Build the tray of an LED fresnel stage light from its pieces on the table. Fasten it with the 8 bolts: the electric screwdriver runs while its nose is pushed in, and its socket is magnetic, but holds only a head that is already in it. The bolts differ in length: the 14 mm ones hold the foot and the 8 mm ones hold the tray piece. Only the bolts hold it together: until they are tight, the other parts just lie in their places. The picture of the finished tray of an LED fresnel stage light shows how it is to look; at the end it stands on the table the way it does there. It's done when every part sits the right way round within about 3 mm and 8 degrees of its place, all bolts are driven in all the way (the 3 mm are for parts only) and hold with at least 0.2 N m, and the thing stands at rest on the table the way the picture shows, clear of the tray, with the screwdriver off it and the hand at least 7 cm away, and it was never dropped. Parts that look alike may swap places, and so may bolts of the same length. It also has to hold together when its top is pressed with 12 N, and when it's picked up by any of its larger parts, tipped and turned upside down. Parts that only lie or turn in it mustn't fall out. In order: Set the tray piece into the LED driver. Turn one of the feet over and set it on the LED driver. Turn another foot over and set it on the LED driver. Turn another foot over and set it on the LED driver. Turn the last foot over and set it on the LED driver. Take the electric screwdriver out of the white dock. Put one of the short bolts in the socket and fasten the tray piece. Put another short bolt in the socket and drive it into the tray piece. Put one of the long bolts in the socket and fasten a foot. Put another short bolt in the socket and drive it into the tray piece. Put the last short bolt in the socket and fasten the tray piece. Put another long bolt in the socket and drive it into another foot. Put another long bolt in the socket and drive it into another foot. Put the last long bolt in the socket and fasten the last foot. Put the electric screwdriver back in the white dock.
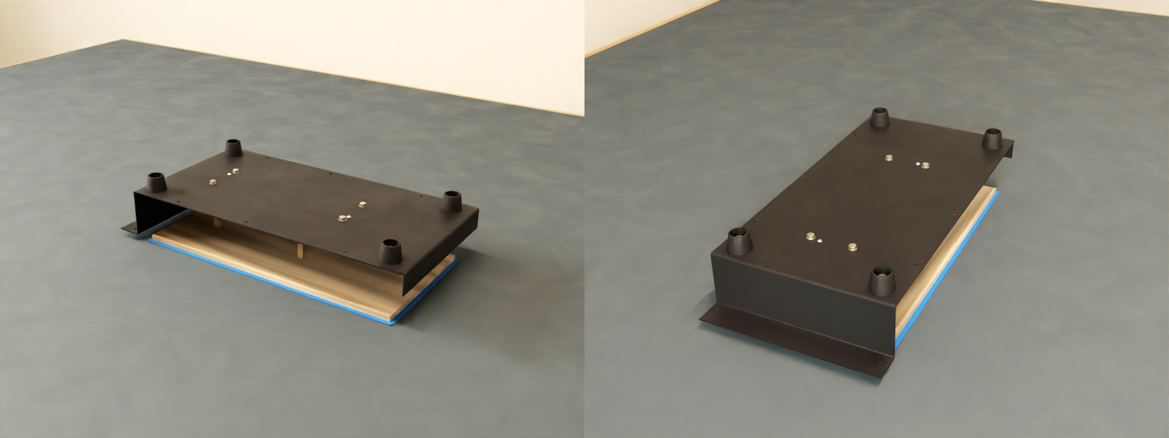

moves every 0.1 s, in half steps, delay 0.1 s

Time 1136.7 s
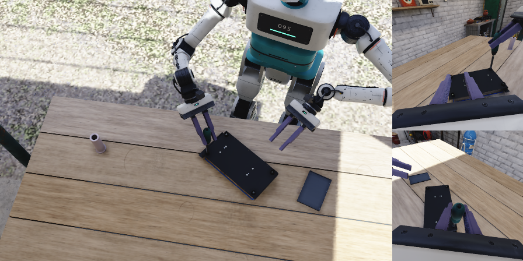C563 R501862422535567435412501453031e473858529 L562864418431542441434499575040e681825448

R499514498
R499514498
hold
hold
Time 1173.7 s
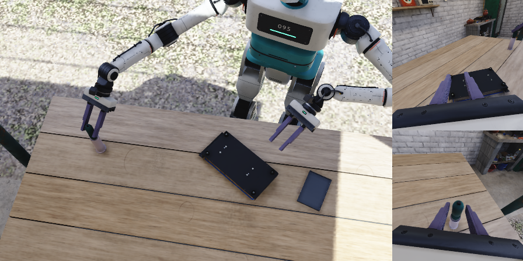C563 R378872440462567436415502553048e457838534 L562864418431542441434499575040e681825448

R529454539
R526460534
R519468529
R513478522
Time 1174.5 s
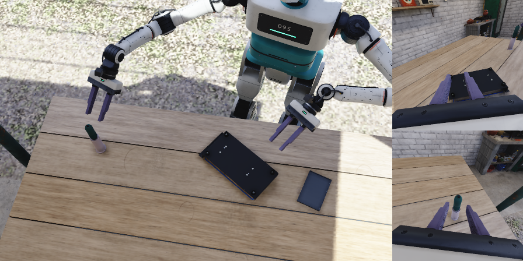C563 R385860451462567436415503553052e454839550 L562864418431542441434499575040e681825448

hold
hold
hold
hold
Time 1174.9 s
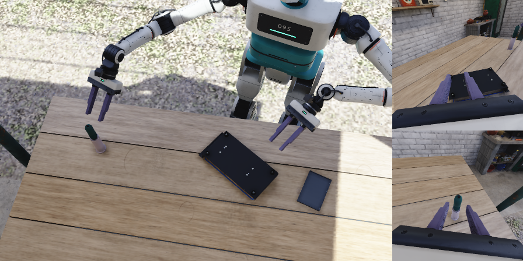C563 R385861451462567436415503553052e454839550 L562864418431542441434499575040e681825448

hold
hold
hold
hold
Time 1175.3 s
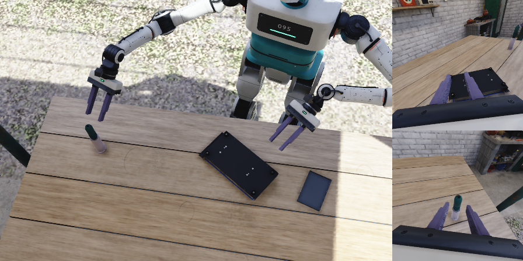C563 R385861451462567436415503553052e454839550 L562864418431542441434499575040e681825448

done
